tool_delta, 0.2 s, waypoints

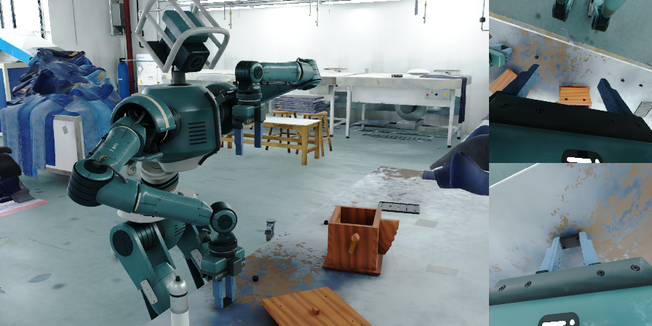R -59 609 1113, 0 100 0, 62 0 78, 31. L 7 300 1411, -1 100 0, 48 1 88, 101. Base. Camera 623, 0 24 97, 100 2 0

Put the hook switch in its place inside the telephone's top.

R499507463500500502495 L472505508521525483446 B500500500
